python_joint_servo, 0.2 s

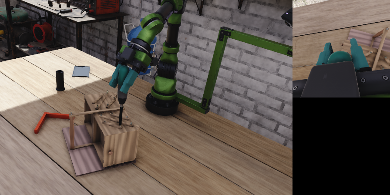R joints -23 4 -3 96 -30 52 14, 471 125 325, 62 1 -79, 1 -100 0, 37. Camera 1016 626 708, -71 -51 -49, -63 77 12
arm.servo_j([-0.401, 0.069, -0.053, 1.678, -0.528, 0.909, 0.240])
arm.gripper.move(0.037)

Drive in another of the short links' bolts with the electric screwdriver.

arm.servo_j([-0.402, 0.069, -0.052, 1.681, -0.529, 0.907, 0.244])
arm.gripper.move(0.027)
